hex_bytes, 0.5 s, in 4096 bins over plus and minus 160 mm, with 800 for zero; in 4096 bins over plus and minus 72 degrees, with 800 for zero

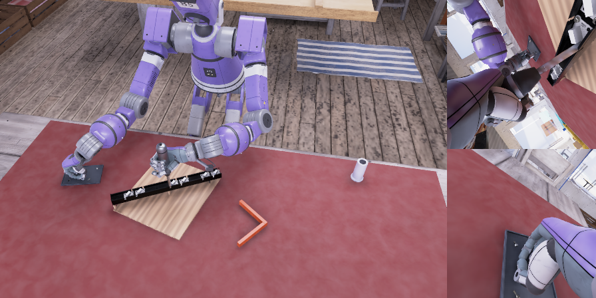R -578 1082 944, 1 100 -2, -95 1 31, 0, tips 17 39 106, 19 52 108, 7 43 74, -10 41 66. L -244 909 809, -65 17 -74, 73 -11 -67, 0, tips 36 -65 102, 20 -36 70, 5 -35 69, -9 -32 65. Base. Camera 1082, 0 70 72, 100 1 0

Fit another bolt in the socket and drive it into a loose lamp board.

7D27FE6F2800800800FFF80080F7FE8008017F38017F87C68008017D0800800800800800800FFF800800800800800800800800800800800800800800800
